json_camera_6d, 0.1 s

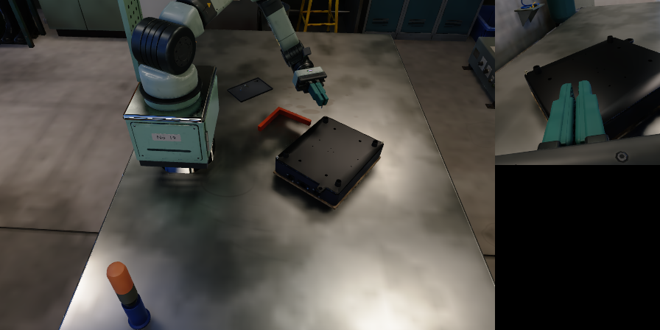R 232 -202 1186, 33 80 -51, -94 22 -26, 6. Camera 831, -1 -71 -71
{"arm": {"position": [0.232, -0.202, 1.186], "rotation": [0.095, -0.564, -0.820, -0.939, 0.223, -0.263], "gripper": 0.006}}

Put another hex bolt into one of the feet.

{"arm": {"position": [0.246, -0.182, 1.187], "rotation": [0.041, -0.594, -0.804, -0.945, 0.238, -0.224], "gripper": 0.005}}
